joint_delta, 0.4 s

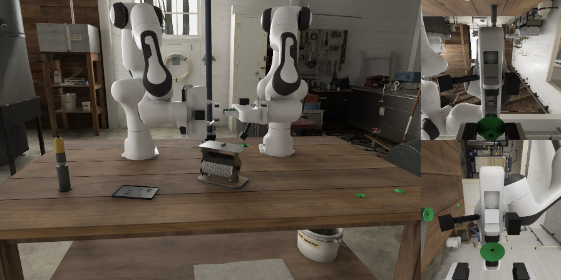R joints 47 0 -24 150 110 78 -62, 422 -17 284, 1 100 0, 0 0 100, 45. L joints -2 -1 23 151 109 79 28, 422 26 285, 0 -100 0, 100 0 0, 29. Camera 1491 -138 473, -96 9 -27, 9 100 1

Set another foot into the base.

R511504514491521488501500 L500500500500500500500494
